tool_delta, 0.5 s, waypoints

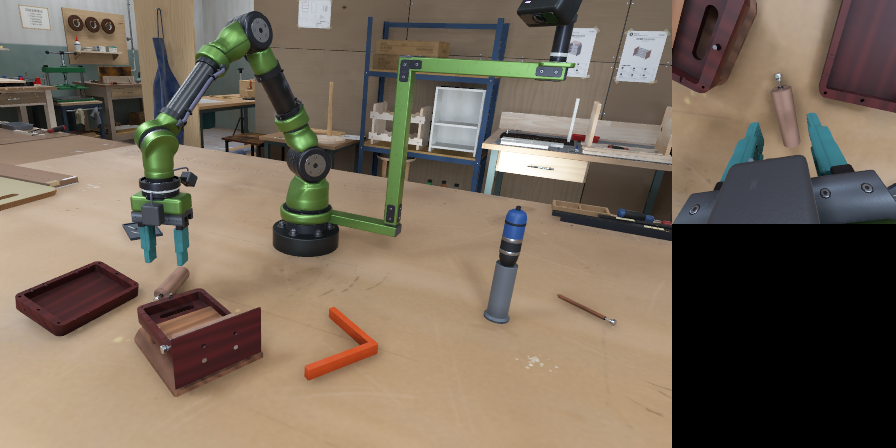R -305 367 771, 0 100 0, -100 0 10, 52. Camera 450, 2 35 94, 100 -5 0

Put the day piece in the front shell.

R500500540500499500487
